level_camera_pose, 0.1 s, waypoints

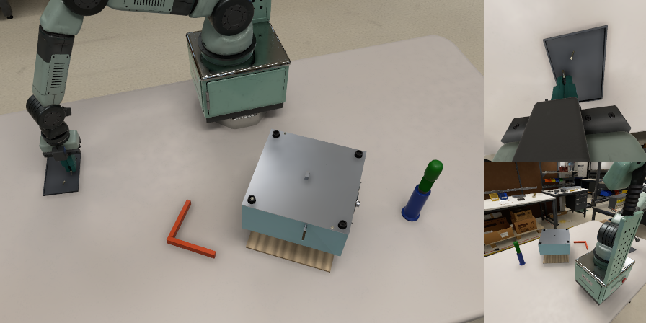R -488 1063 824, 0 100 0, -99 0 -15, 5. Camera 1085, 0 78 62, 100 0 0
R378766456500600500401500485005

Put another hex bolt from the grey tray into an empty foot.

R383759455500600500401500486000
